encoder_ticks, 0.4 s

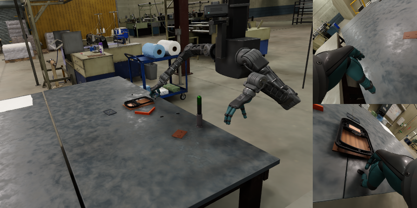R joints 10 87 -49 93 40 -19 60, 453 -584 9, 4 -1 -100, 97 -25 4, 8, tips 17 30 107, 18 63 108, 7 43 74, -10 41 66. L joints -27 40 53 126 63 -87 -7, 354 529 226, 0 0 -100, -100 0 0, 96, tips 15 12 123, 21 -106 124, 4 -106 125, -13 -107 122. Torso joints 344. Base. Camera 1066 1469 772, -27 -89 -36, -95 32 -8
2165,3043,1486,3110,2498,1831,2726,8,17,30,107,18,63,108,7,43,74,-10,41,66,1745,2506,2646,3478,2760,1062,1972,96,15,12,123,21,-106,124,4,-106,125,-13,-107,122,344,0,0,2048

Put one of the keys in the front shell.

2160,3025,1488,3098,2463,1833,2749,8,17,30,106,17,63,108,6,43,74,-10,41,66,1745,2506,2646,3478,2760,1062,1972,96,15,12,123,21,-106,124,4,-106,125,-13,-107,122,344,0,0,2048
